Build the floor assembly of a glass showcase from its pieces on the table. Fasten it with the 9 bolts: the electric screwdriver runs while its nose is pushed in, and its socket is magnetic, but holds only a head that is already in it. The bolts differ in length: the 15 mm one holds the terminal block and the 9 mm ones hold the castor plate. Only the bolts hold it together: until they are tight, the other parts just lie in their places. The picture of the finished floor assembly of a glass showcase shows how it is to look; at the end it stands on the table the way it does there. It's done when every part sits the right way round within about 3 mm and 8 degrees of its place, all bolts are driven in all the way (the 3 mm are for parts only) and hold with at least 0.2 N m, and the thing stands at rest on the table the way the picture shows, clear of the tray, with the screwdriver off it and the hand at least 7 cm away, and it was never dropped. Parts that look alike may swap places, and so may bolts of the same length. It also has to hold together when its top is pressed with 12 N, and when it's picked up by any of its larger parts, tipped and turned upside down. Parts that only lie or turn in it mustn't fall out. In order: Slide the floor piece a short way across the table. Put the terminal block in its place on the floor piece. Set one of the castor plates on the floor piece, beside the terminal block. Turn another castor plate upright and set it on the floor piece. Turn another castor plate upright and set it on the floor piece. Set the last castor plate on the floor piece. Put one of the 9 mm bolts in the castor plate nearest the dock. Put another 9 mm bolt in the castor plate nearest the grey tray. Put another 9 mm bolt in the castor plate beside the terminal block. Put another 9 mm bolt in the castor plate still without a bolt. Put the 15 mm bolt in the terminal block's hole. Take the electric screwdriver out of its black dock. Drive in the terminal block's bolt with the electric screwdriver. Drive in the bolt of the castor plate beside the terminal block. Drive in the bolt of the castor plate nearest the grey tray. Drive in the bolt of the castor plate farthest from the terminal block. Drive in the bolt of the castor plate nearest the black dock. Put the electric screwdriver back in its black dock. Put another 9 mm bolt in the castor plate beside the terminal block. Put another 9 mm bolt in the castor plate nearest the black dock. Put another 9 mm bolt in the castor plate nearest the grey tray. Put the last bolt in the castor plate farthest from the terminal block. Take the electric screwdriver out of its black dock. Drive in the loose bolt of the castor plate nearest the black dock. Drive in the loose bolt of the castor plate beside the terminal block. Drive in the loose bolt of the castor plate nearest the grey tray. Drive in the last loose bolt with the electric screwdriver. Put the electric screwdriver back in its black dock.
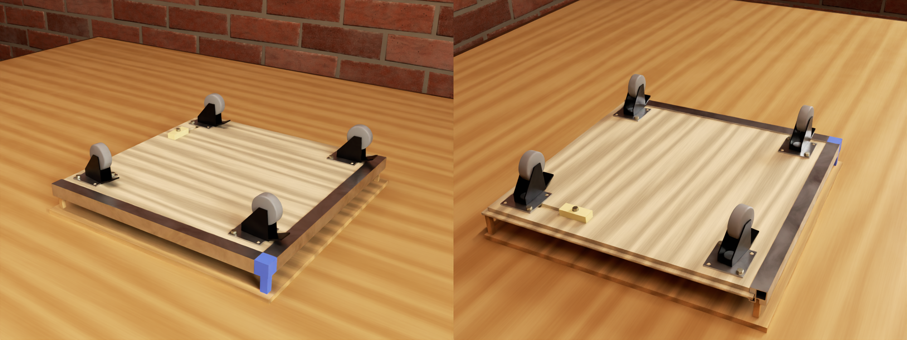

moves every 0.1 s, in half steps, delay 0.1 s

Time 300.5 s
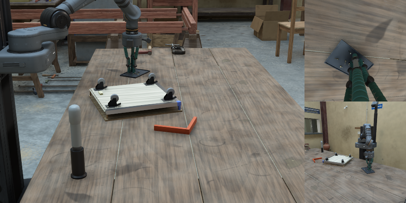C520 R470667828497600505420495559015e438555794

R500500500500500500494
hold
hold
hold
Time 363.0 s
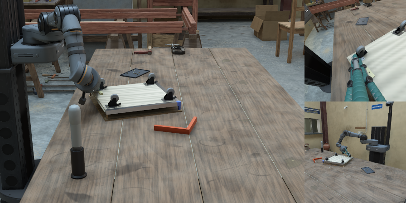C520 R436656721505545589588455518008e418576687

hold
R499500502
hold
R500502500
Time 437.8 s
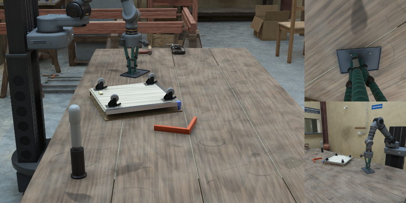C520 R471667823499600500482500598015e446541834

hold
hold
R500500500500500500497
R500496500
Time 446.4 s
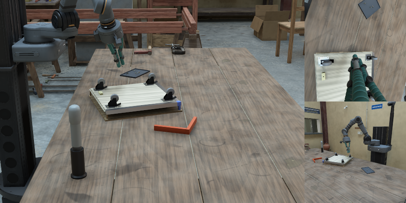C520 R461634738519589541540455580009e420530743

R472494452546542509500
R472494452547540512500
R472496452547538515500
R471496450547534518500
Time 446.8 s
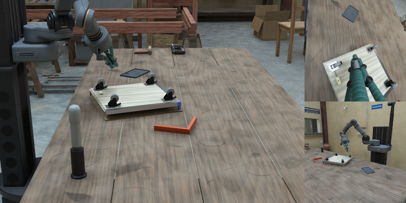C520 R455633726529573561565438543009e415539721

R472498452549532519500
R474500453548530521500
R474506459543524520500
R478516467537518518500
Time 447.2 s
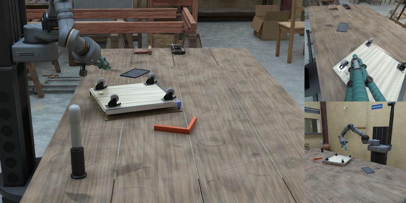C520 R449632715537552577581441502009e408554700

R485530475530514514500
R488544483521508509500
R492550491511504506500
R498554496503504503500
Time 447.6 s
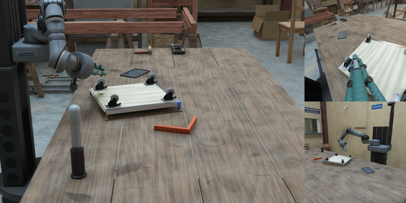C520 R445638709540537584586452480009e404570689

R501550498
R500540500
R498526499
R498514499
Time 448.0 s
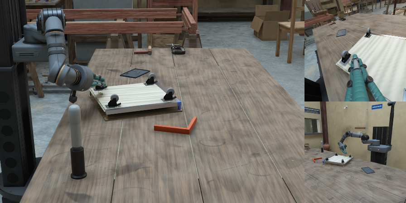C520 R445649709541536584586453478009e403579686

R500506500
hold
hold
hold
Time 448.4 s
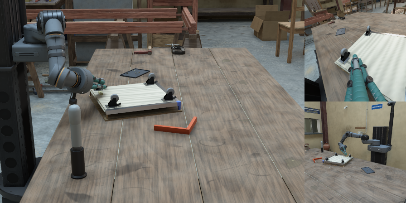C520 R445651709541537583586453478009e403580686

hold
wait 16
R495504503
R489506507
R491508505
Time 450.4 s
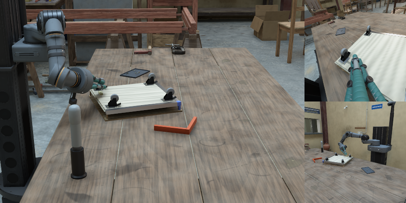C520 R445651709541537583586453478009e403580686

R496508502
R500508500
hold
R500502500
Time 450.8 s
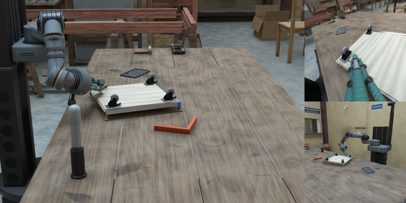C520 R443653710541537583586453478009e403581685

R498502499
hold
hold
R502502501
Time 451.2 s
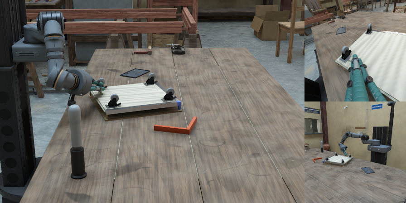C520 R443653709541537583586453478009e403582685

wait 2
R502502501
R502502504
hold
R500502500
hold
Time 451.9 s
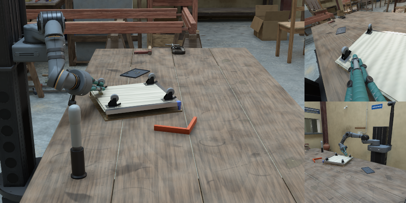C520 R443653710541537583586453478009e403581686

hold
hold
hold
hold
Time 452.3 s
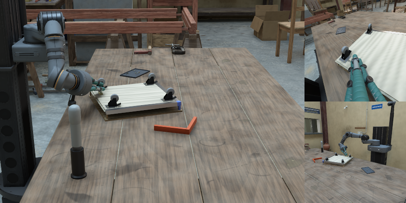C520 R443654710541537583586453478009e403582685

hold
hold
hold
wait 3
R500502500500500500504
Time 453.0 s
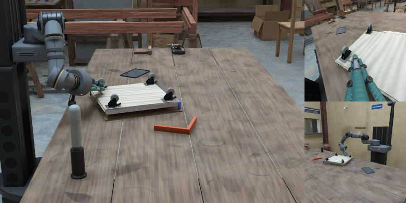C520 R443653710541537583586453478009e403582685

hold
R498500499
R498496499
R497494497
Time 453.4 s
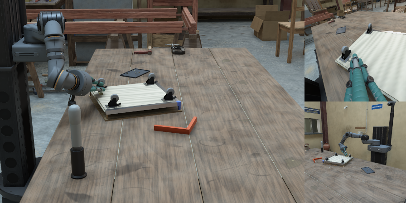C520 R443654710541537583586453478013e403582685

R497492495
R496492492
R496486492
R498480493
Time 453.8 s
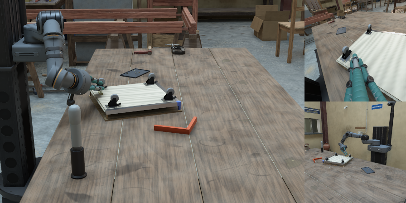C520 R442652708541537583586453478013e402581685

R498470496499500502500
R498460496493500505500
R500450497482500509500
R502444501473500511500
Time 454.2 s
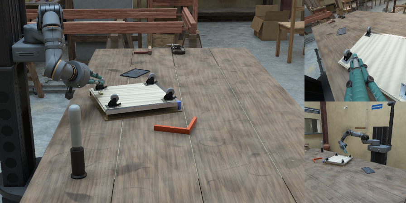C520 R442644707541541581587455480013e402574687

R503446505469498516500
R503450505469498516500
R502460504470498514500
R499468502477500512500
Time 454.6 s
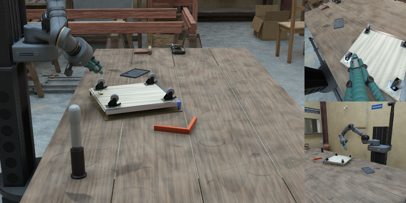C520 R442633708535564569592461490013e404552701

R500482500487500507500
hold
R500500500502498501500
R500500500
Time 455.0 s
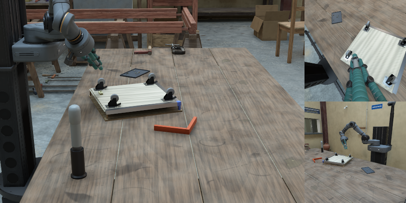C520 R442630708532571562593465493013e405543709

hold
hold
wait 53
R500498500
R500490500e497486497
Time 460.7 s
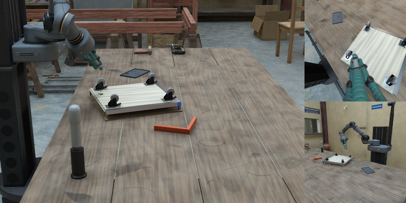C520 R442629708531571563593465494013e405544709

R500474500e497470497
R498460499e500458500
R500450500e500448500
R500444500e500440500
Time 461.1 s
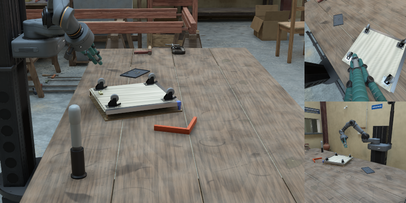C520 R442623708531571563593465494013e405538709

R498440499e503438500
R500442500e504438498
R500450500e507442495
R500462500e509452495
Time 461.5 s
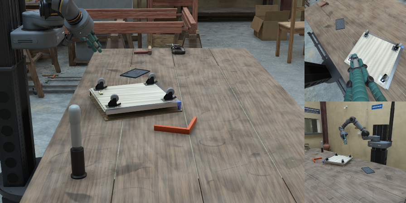C520 R442609708531571563593465494013e404526709

R500476500e509466495
hold
hold
hold
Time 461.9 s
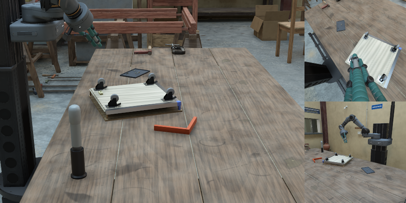C520 R442605708531571563593465494013e405519708

hold
hold
hold
B500497500
B500490500
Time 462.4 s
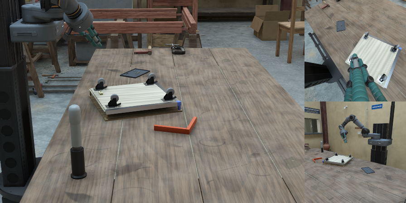C520 R442605708531571563593465494013e405520709

B500481500
B500473500
B500466500
B501458500
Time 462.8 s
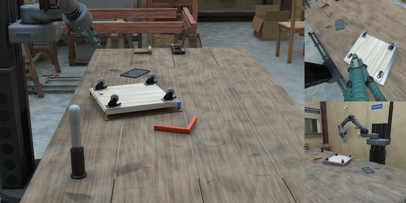C520 R442605701531571563593465494013e405520701

B501452500
B500446500
B500442500
B500438500
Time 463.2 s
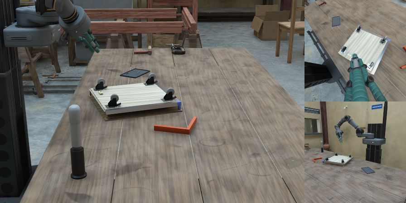C520 R443605680531571563593465494013e405520680

B500434500
B501432500
B501431500
B500431500
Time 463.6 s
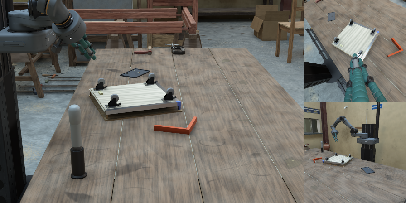C520 R443605651531571563593465494013e406520651

B500432500
B500434499
B500437499
B501441500
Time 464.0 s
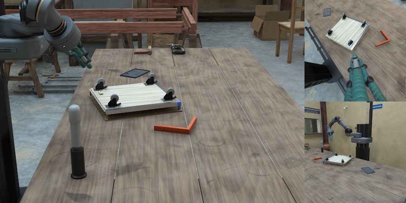C520 R444605620531571563593465494013e406520621

B501445500
B500451500
B500457500
B500464500
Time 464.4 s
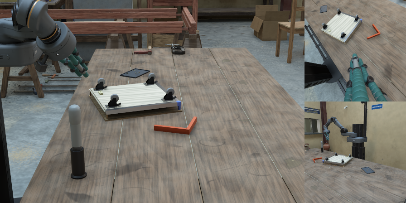C520 R444605596531571563593465493013e407520596

B500471500
B500480500
B500488500
hold
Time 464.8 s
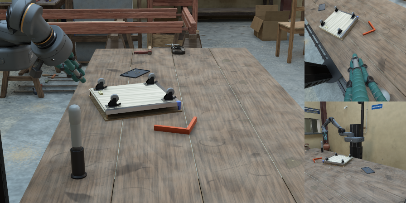C520 R445605582531571563593465493013e407520583

hold
hold
hold
hold
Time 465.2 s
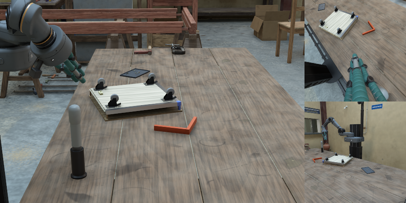C520 R445605582531571563593465494013e407520582

hold
hold
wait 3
R500500500500500500540
R500500497497496497540
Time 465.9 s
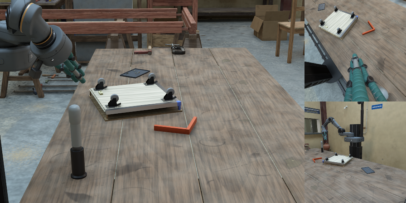C520 R445605581531571563593465493013e407520582

R499498494494492495540
R502496488486486491540
R501494483480478486540
R501492477475468483532
